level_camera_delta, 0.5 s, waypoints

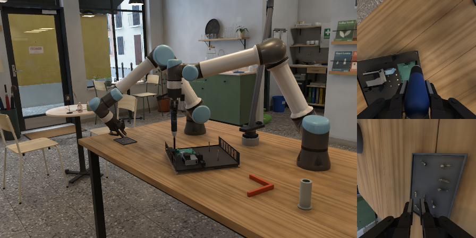R -373 520 1904, 46 79 41, -59 62 -52, 12. L -33 354 1626, -3 100 0, -3 0 100, 32. Camera 567, -1 22 97, 100 3 0

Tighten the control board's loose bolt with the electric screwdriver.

R500500500 L500504500500500500468
